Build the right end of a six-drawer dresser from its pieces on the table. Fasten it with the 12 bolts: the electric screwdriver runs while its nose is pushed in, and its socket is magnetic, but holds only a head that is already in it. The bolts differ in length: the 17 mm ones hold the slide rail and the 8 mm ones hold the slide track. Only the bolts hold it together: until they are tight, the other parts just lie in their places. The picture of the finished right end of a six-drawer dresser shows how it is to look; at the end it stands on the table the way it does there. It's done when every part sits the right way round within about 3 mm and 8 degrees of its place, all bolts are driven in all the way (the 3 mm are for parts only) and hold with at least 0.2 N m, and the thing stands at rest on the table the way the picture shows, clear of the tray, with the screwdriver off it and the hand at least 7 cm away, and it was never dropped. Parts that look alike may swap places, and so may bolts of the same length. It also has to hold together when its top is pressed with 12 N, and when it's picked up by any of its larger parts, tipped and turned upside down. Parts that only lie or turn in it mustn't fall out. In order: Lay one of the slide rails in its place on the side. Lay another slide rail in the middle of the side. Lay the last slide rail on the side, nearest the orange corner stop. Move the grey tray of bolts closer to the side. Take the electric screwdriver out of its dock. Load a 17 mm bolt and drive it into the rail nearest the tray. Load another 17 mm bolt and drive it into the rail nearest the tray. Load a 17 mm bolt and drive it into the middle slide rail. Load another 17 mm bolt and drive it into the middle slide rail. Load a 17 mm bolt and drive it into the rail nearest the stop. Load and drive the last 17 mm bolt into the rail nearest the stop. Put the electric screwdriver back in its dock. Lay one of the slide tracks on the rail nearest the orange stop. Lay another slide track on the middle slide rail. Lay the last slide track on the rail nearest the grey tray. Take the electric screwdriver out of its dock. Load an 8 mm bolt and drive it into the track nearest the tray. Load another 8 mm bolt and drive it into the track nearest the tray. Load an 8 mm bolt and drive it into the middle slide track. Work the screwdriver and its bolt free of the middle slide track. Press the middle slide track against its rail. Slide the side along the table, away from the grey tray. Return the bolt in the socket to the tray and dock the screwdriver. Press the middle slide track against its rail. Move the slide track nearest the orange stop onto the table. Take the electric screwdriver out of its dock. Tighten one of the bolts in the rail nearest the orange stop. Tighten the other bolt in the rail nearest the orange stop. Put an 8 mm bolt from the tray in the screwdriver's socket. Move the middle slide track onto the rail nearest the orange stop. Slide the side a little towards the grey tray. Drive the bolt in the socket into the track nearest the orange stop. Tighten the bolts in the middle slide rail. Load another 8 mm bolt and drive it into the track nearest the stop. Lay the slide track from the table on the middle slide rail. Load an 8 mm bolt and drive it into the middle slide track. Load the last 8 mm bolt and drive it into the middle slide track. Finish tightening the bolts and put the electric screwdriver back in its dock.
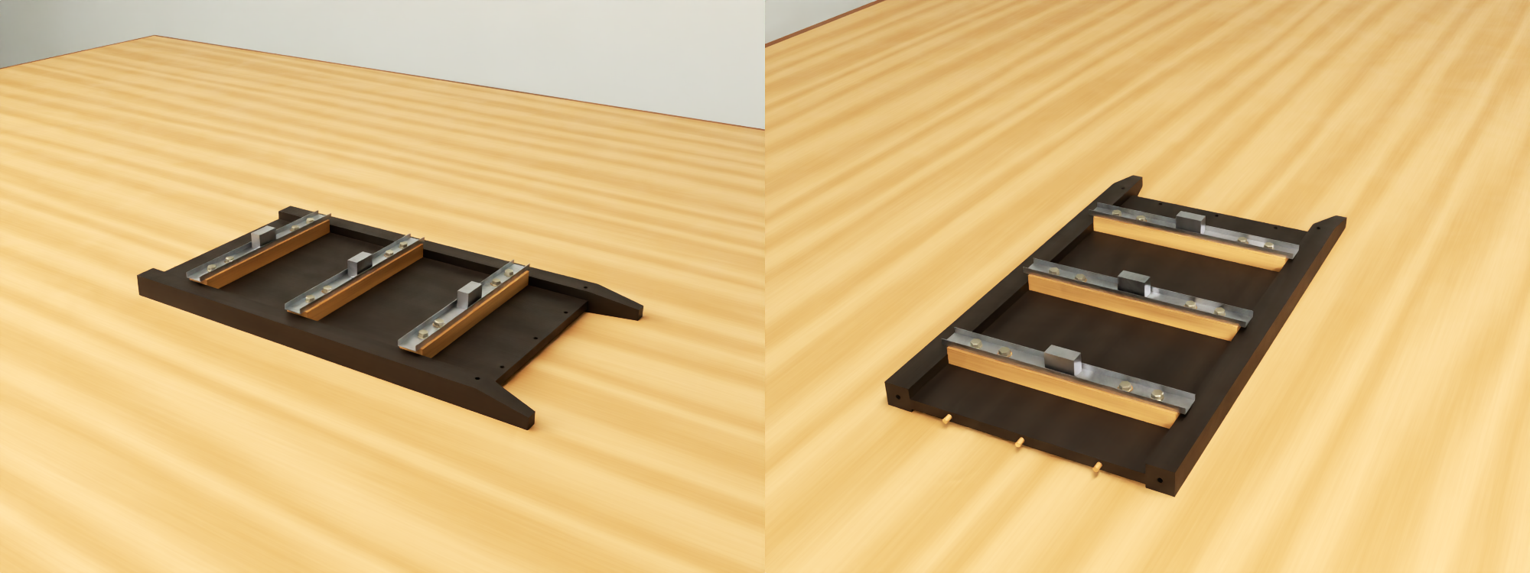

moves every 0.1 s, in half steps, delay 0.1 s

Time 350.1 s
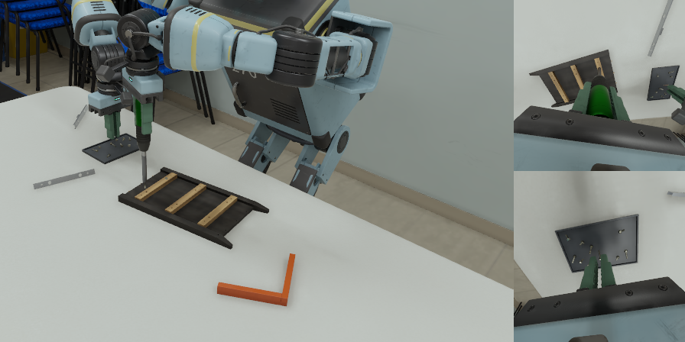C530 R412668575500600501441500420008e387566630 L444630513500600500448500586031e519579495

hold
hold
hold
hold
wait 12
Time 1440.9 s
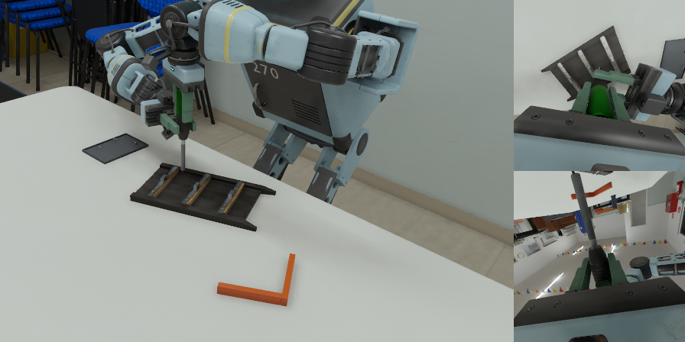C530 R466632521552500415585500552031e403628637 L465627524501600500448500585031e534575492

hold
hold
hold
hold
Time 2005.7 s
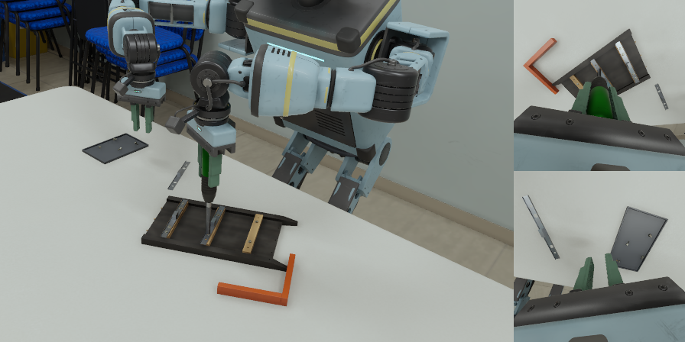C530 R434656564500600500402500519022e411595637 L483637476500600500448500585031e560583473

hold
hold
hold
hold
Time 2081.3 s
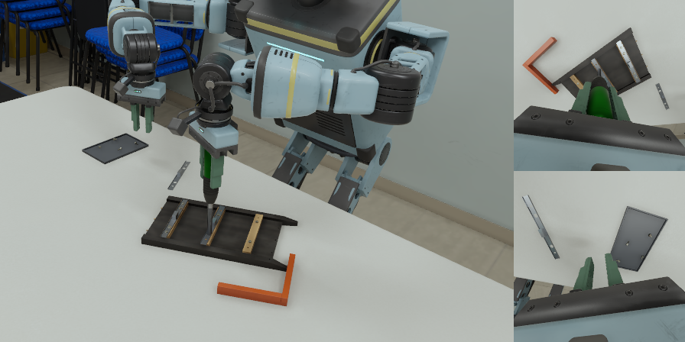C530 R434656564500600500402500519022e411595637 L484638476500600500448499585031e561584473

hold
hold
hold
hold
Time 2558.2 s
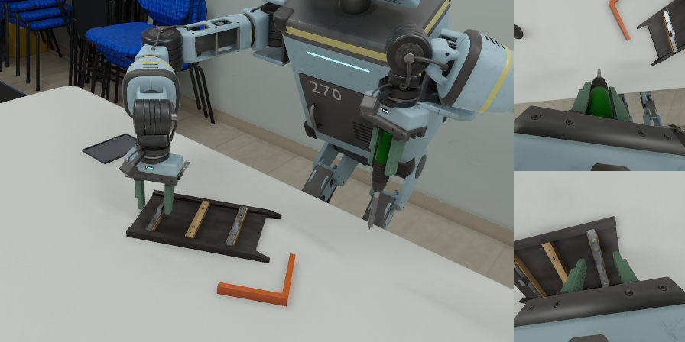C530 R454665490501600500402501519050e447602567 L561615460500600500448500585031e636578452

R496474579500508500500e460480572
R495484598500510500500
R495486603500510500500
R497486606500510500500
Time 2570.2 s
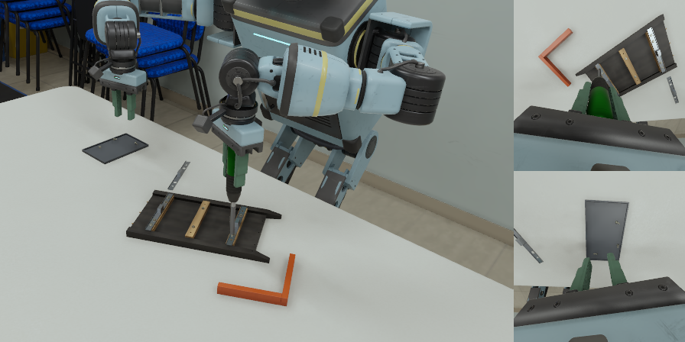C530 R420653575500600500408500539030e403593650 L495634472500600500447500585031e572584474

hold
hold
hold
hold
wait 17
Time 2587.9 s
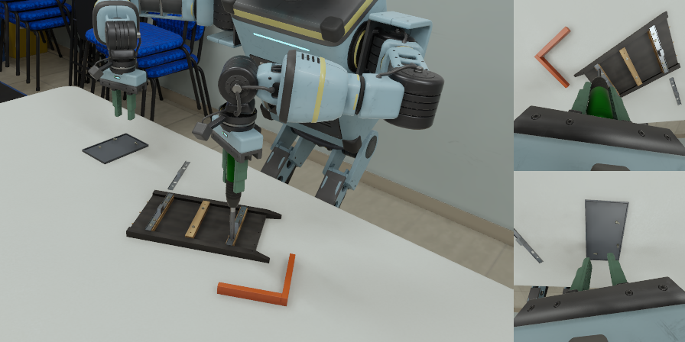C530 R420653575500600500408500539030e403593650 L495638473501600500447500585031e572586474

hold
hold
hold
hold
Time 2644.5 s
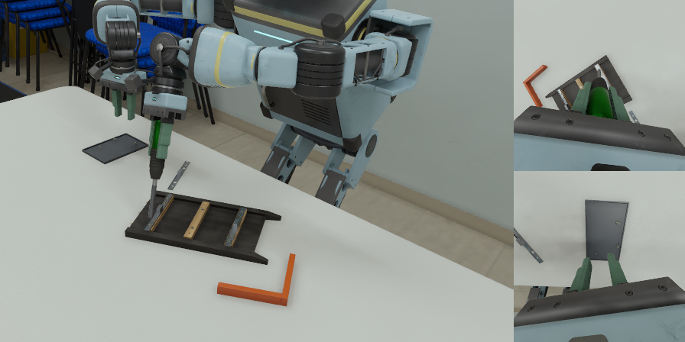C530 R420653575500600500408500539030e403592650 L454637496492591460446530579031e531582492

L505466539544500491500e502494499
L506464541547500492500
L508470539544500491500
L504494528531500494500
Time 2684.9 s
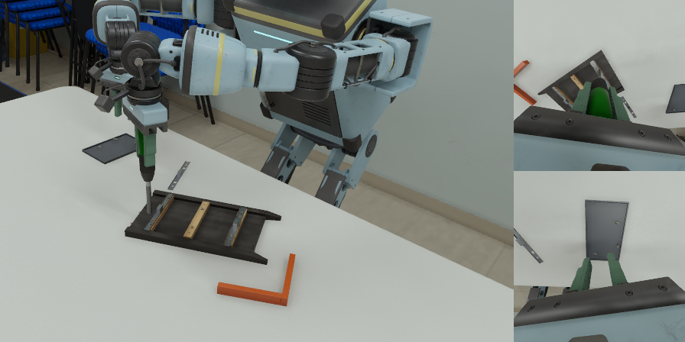C530 R420653575500600500408500539030e403592650 L451634485500600500447500585031e527584495

L514508505
L510512503e513500490
L503512500
L500508500
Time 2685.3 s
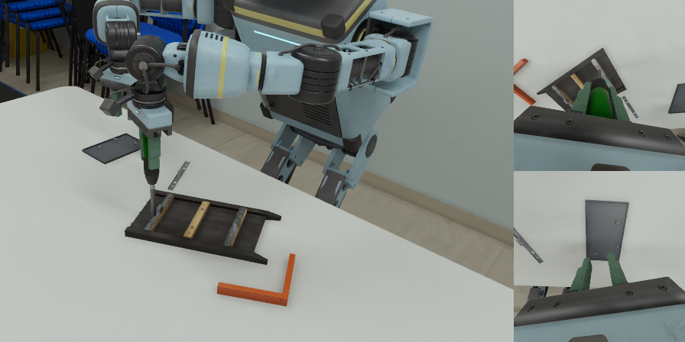C530 R420653575500600500408500539030e403592650 L453636486500600500447500585031e529585493

L499504498
L499500498
hold
hold
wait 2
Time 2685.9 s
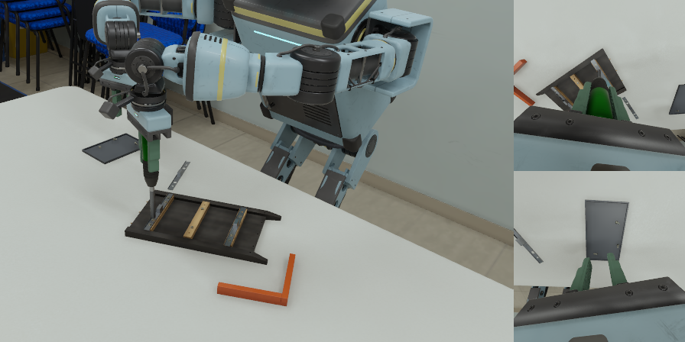C530 R420653575500600500408500539030e403592650 L452637486500600500447500585031e529585493

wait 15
L501500502
L503502500
hold
L502502499
hold
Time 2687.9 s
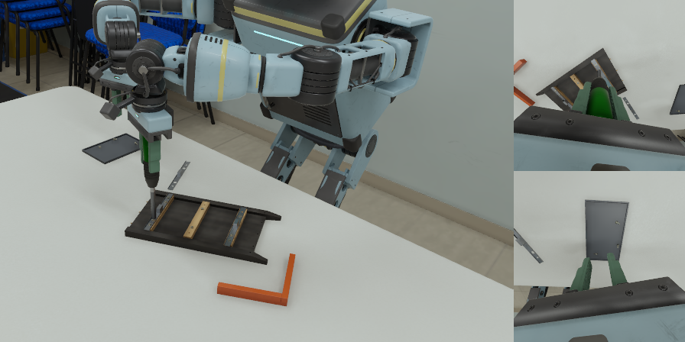C530 R420653575500600500408500539030e403592650 L453637486500600500447500585031e529585493

L502502499
hold
hold
hold
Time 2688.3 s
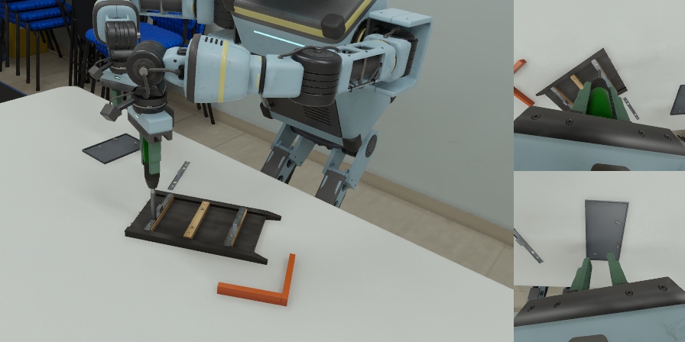C530 R420653575500600500408500539030e403592650 L453638486500600500447500585031e529586493

hold
hold
hold
hold
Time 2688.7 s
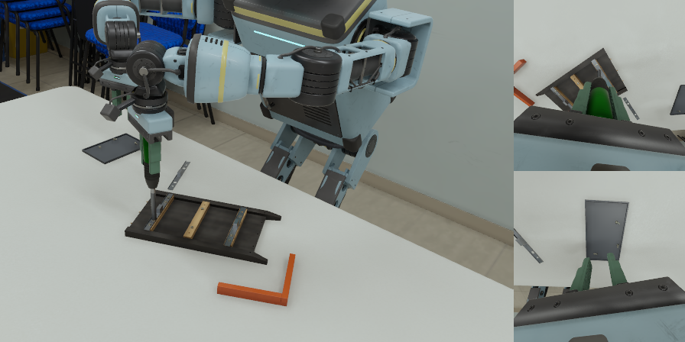C530 R420653575500600500408500539030e403592650 L453638486500600500447500585031e530586493

L498500501
L498502501
L498504501
hold
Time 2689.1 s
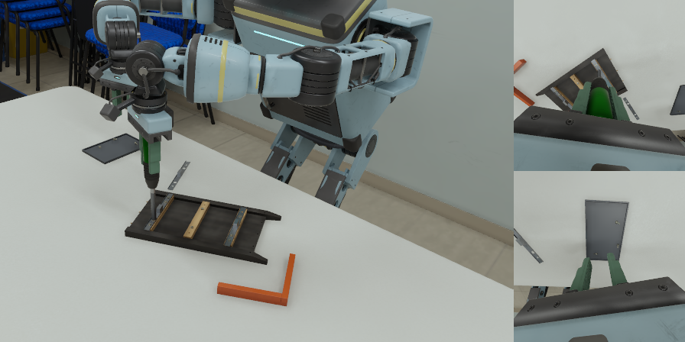C530 R420653575500600500408500539030e403592650 L453638486500600500447500585031e529586493

hold
hold
hold
hold
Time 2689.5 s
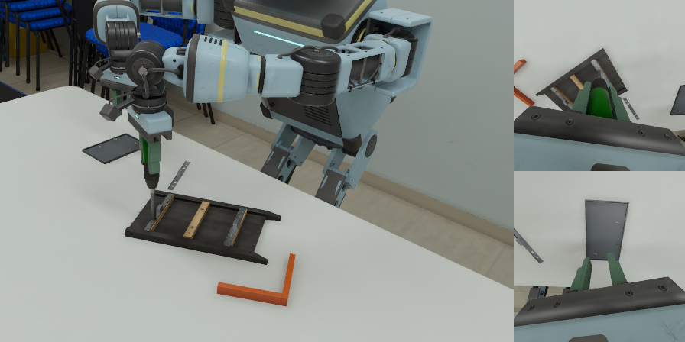C530 R420653575500600500408500539030e403592650 L453638486500600500447500585031e529586493

hold
hold
hold
hold
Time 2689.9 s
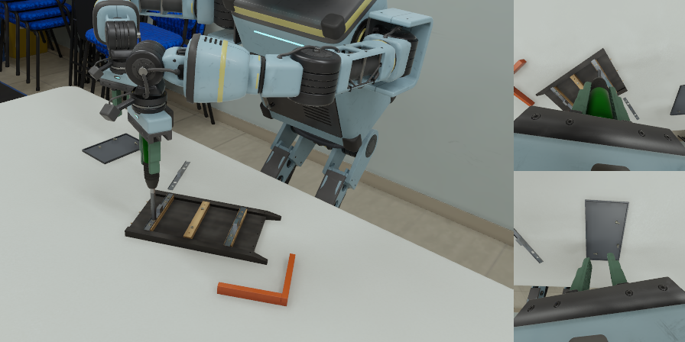C530 R420653575500600500408500539030e403592650 L453638486500600500447500585031e529586493

hold
hold
hold
hold
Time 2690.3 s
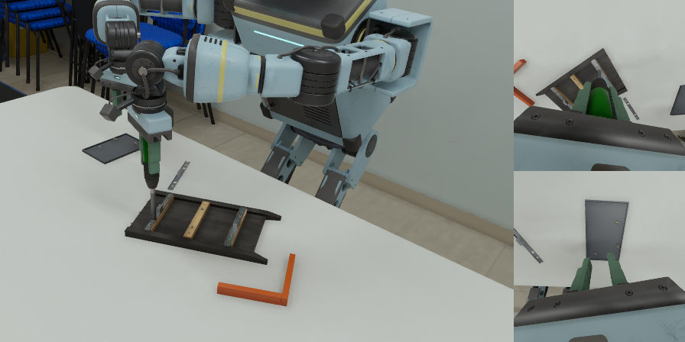C530 R420653575500600500408500539030e403592650 L453638486500600500447500585031e529586493

hold
hold
hold
hold
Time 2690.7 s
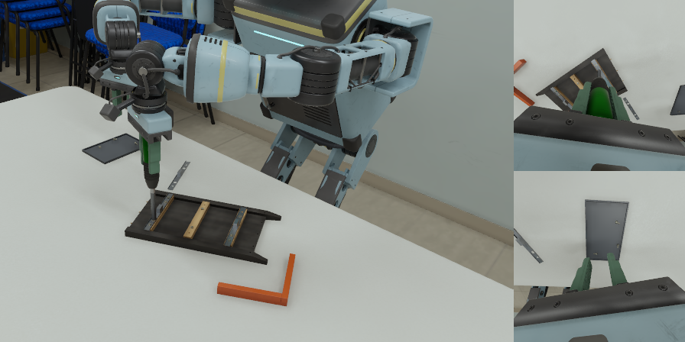C530 R420653575500600500408500539030e403592650 L453638486500600500447500585031e529586493

hold
hold
hold
hold
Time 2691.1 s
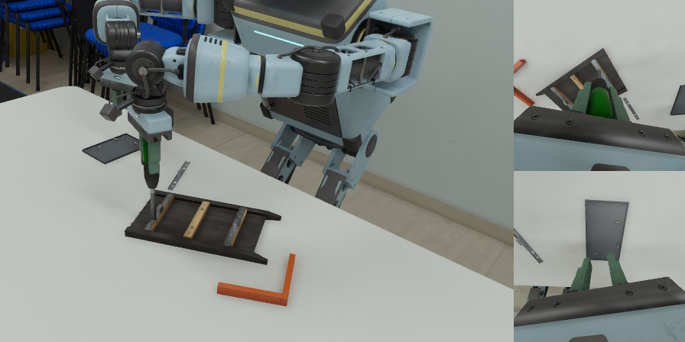C530 R420653575500600500408500539030e403592650 L453638486500600500447500585031e529586493

hold
hold
hold
L500508503
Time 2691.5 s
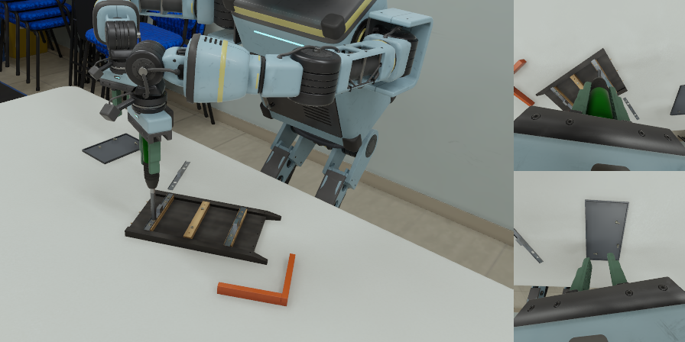C530 R420653575500600500408500539030e403592650 L453638486500600500447500585031e529586493

L500510503
L498510501
L499512498
hold
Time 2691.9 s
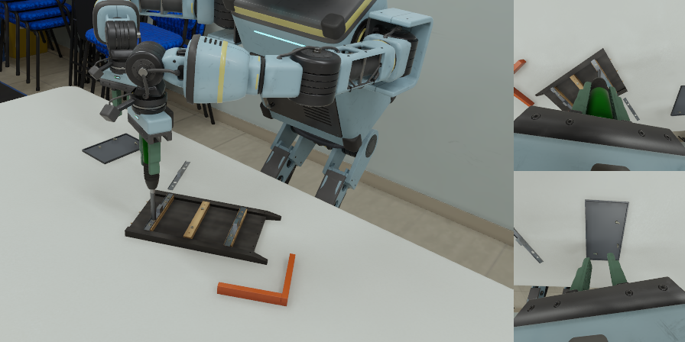C530 R421653575500600500408500539030e403592650 L453638486500600499447501585031e529586493

L501510502
L502510503
L503512500
hold
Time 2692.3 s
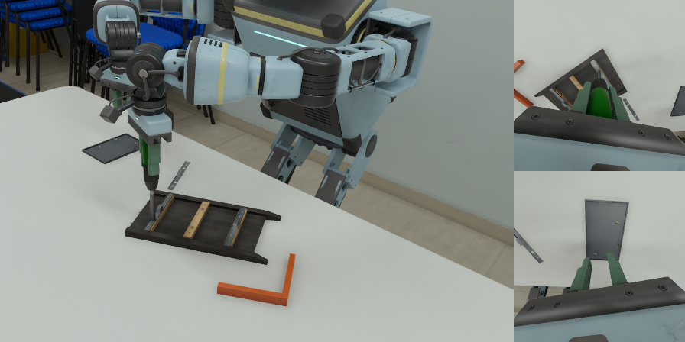C530 R420653575500600500408500539030e403592650 L452639486500600500447500585031e529587493

L503508500
hold
hold
hold
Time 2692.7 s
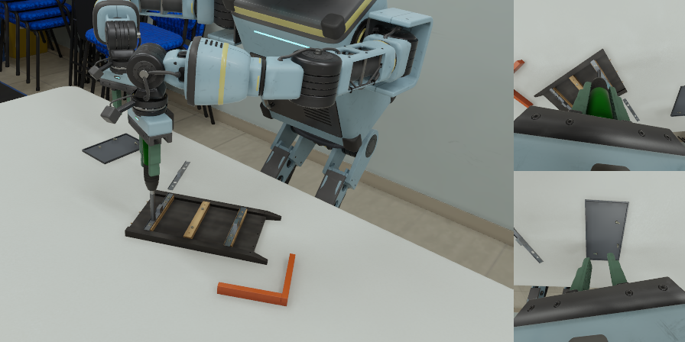C530 R420653575500600500408500539030e403592650 L453639486499600500447500585031e530587493

L502510499
hold
hold
hold
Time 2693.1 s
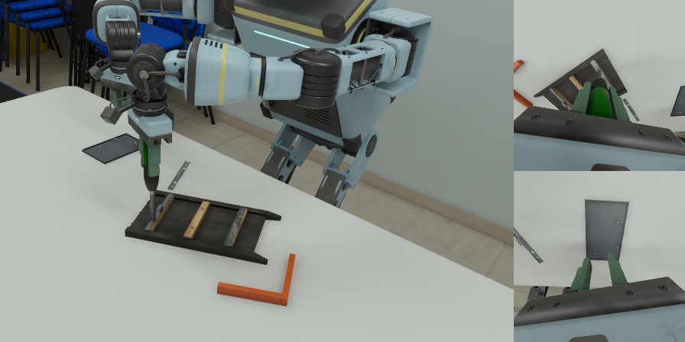C530 R421653575500600500408500539030e403592650 L453639486499600500447500585031e530587493

L503508500
L503504500
L503502500
L503500500
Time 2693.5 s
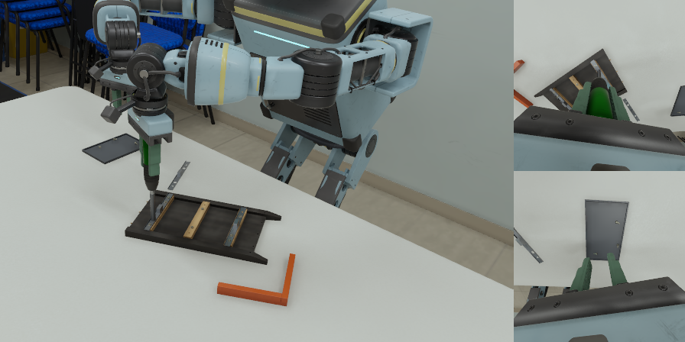C530 R420653575500600500408500539030e403592650 L453639486499600500447500585031e530587493

L503500500
hold
hold
hold
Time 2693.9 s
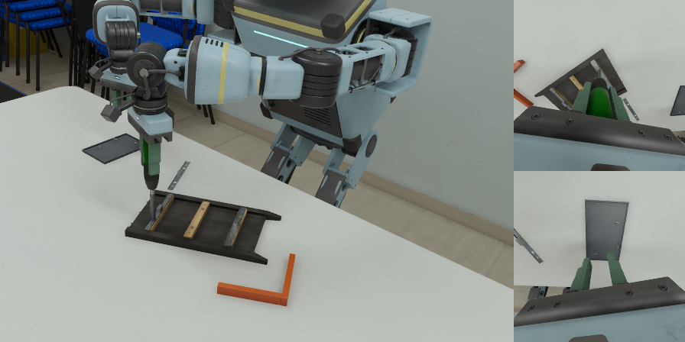C530 R420653575500600500408500539030e403592650 L453639486499600500447500585031e530586492

hold
hold
hold
hold
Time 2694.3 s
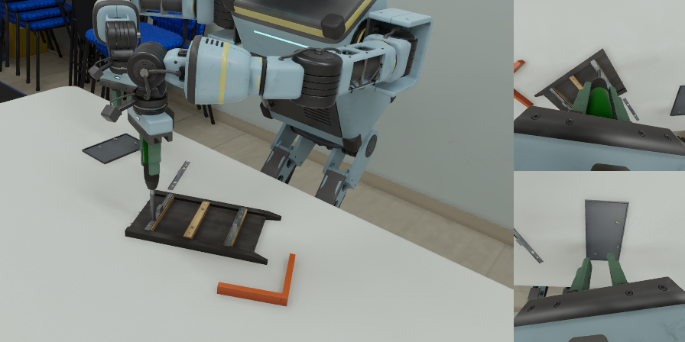C530 R420653575500600500408500539030e403592650 L453639486499600500447500585031e530586492

hold
hold
hold
hold
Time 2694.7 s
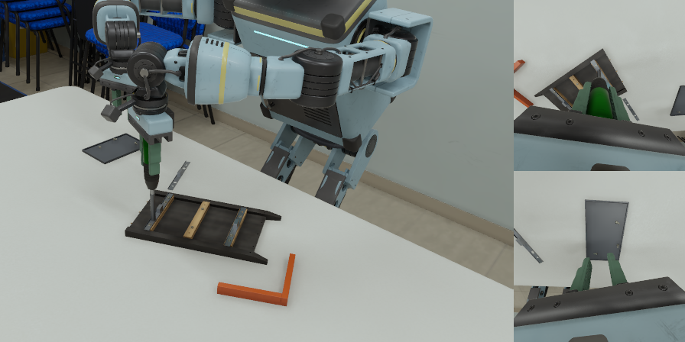C530 R420653575500600500408500539030e403592650 L453639486499600500447500585031e530586492

hold
hold
hold
hold
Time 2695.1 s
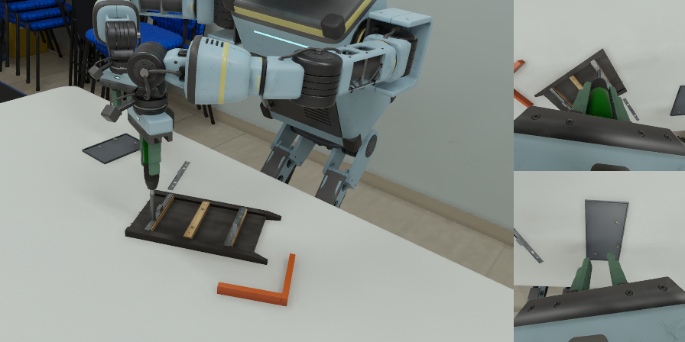C530 R420653575500600500408500539030e403592650 L453639486499600500447500585031e530586492

hold
hold
hold
hold
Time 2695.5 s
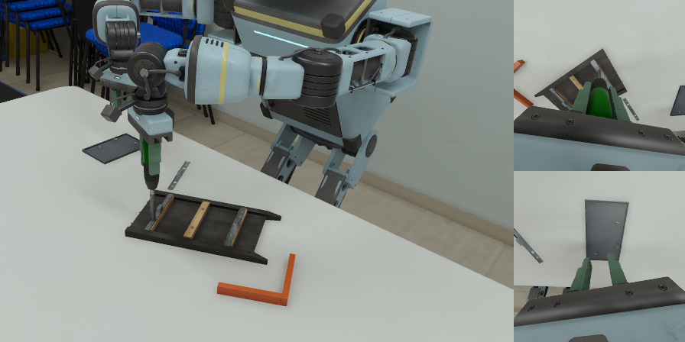C530 R420653575500600500408500539030e403592650 L453639486499600500447500585031e530586492

hold
hold
hold
hold
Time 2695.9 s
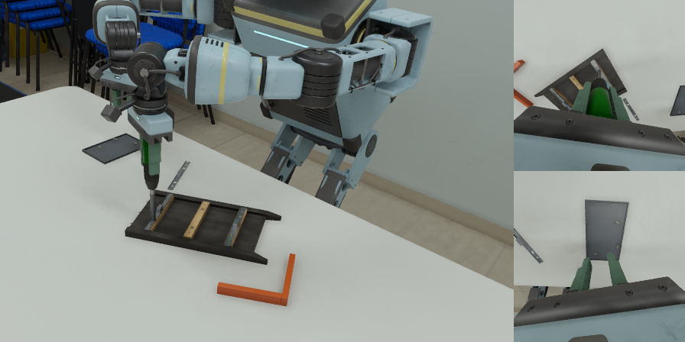C530 R420653575500600500408500539030e403592650 L453639486499600500447500585031e530586492

hold
hold
hold
hold
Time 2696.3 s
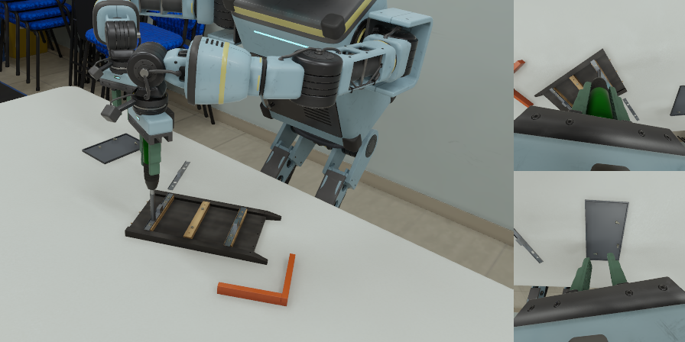C530 R420653575500600500408500539030e403592650 L453639486499600500447500585031e530586492

hold
hold
hold
hold
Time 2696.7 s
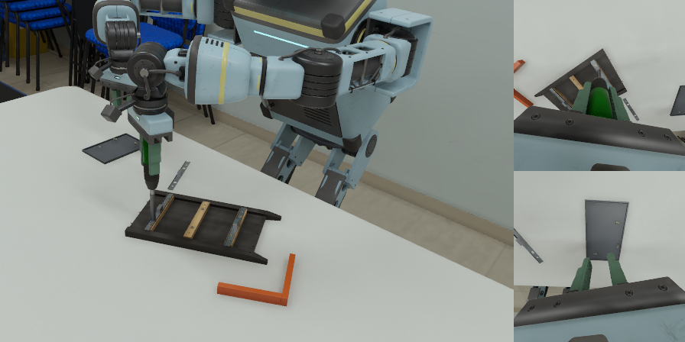C530 R420653575500600500408500539030e403592650 L453639486499600500447500585031e530586492

hold
hold
hold
hold
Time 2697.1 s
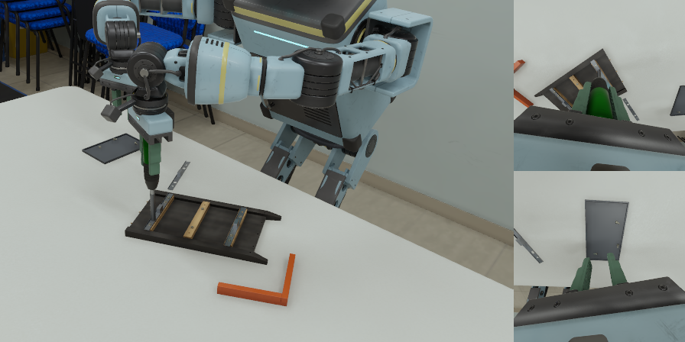C530 R420653575500600500408500539030e403592650 L453639486499600500447500585031e530586492

hold
hold
hold
hold
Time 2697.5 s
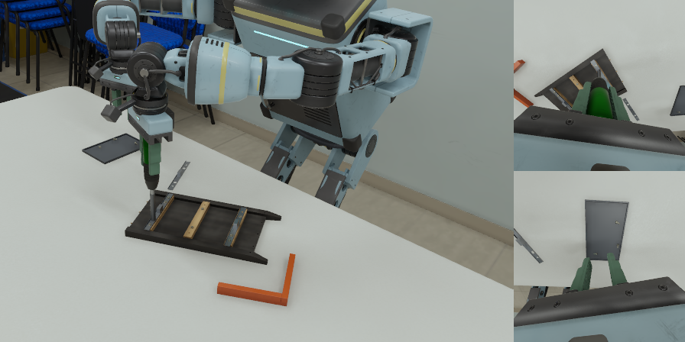C530 R420653575500600500408500539030e403592650 L453639486499600500447500585031e530586492

hold
hold
hold
hold
